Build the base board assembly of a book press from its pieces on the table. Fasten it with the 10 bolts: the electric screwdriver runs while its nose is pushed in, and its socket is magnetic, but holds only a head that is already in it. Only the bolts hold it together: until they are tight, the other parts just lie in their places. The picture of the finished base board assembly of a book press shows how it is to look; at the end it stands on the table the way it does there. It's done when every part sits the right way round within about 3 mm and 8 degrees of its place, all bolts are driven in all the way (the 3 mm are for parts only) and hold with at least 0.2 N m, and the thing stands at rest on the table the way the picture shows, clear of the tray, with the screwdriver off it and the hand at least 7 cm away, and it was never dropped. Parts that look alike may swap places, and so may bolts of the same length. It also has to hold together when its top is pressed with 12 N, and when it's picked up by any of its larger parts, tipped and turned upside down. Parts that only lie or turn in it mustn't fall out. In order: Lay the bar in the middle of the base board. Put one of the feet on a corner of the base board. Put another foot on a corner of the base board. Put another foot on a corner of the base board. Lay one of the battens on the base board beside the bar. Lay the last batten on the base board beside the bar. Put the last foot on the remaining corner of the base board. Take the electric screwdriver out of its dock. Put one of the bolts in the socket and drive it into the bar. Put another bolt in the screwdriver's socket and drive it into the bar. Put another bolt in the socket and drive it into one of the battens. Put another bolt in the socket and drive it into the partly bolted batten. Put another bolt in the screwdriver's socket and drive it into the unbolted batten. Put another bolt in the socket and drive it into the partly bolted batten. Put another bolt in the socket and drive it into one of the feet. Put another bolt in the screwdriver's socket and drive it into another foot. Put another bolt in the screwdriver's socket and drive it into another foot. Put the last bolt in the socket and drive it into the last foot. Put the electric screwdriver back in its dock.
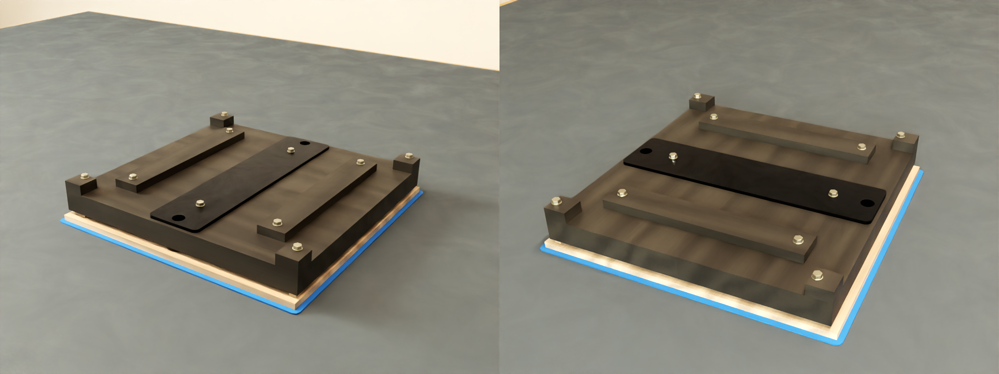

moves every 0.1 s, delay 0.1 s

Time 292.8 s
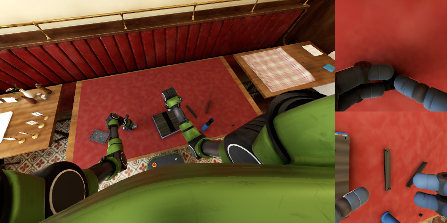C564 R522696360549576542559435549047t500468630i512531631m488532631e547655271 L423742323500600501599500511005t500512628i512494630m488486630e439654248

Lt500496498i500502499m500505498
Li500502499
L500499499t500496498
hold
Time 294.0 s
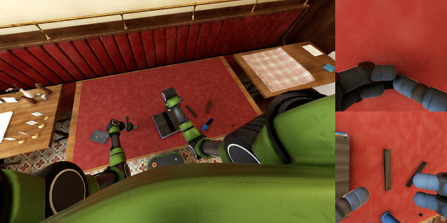C564 R522696360549576542559435549047t500468630i512531631m488532631e547655271 L423741323490595531599506512002t500511628i512497629m488486631e448656230

L501499496534500511500
L501499495534500511500
L501500495535500511500
L501500495534500511500m500506497
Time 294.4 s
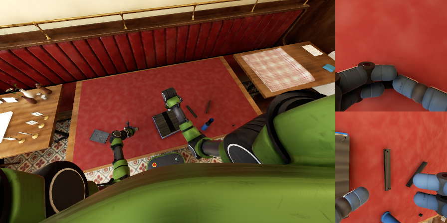C564 R522696361549576542559435549047t500468630i512531631m488532631e547655271 L423741323480576562598513515002t500510628i512497629m488486631e454656218

L500501495532499510500
L500501496530499510500
L500502496528499509500
L499502497524499508500
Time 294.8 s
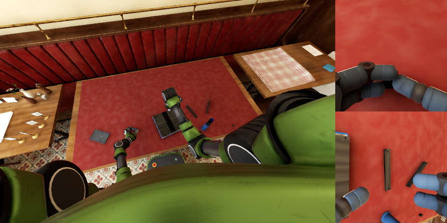C564 R522696361549576542559435549047t500468630i512531631m488532631e547655271 L423740323474552581597517520001t500510628i512497629m488486631e456655216

L500502498521500507500
L500503498515500506500
L500505499
L500505499505500502500
